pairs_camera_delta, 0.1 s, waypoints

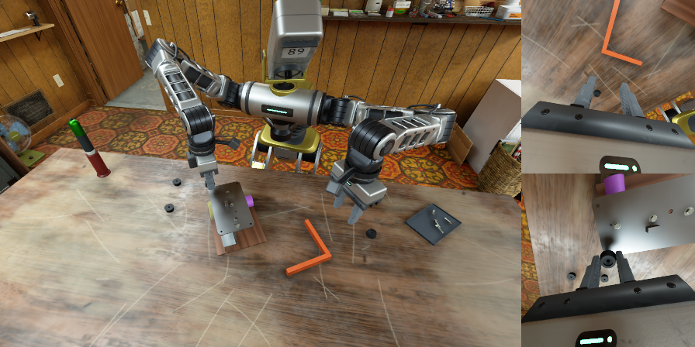R -151 24 716, 0 72 69, 34 65 -68, 28. L 204 90 580, 1 73 68, -42 -61 67, 44. Base. Camera 635, -1 -73 -68

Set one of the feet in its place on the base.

R: position x=+0 y=+5 z=+6 grip=-27 | L: position x=+0 y=+0 z=+0 | base forward=-1 left=+0 turn_left=+0.0
